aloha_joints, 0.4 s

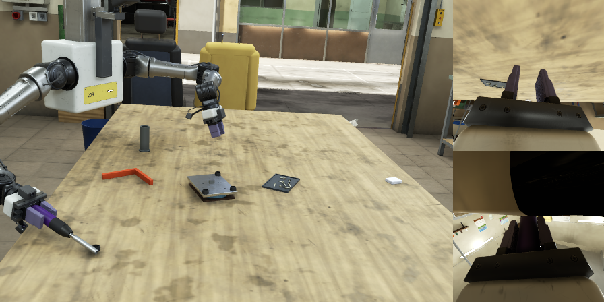R joints 10 72 -18 62 -16 21 -92, 533 -739 55, 97 -2 -26, 2 100 -1, 32. L joints 86 30 -91 97 67 -81 72, 593 110 104, 34 1 -94, -5 100 0, 31. Torso joints 206. Base. Camera 1437 -1560 633, -41 86 -31, 89 45 6
[1.504, 0.524, -1.581, 1.694, 1.176, -1.419, 1.251, 0.33, 0.172, 1.260, -0.311, 1.076, -0.284, 0.366, -1.607, 0.34, 0.206, 0.000, 0.000, 0.000]

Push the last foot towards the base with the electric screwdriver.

[1.504, 0.522, -1.581, 1.692, 1.177, -1.420, 1.251, 0.33, 0.187, 1.248, -0.311, 1.061, -0.311, 0.610, -1.654, 0.00, 0.206, 0.000, 0.000, 0.000]
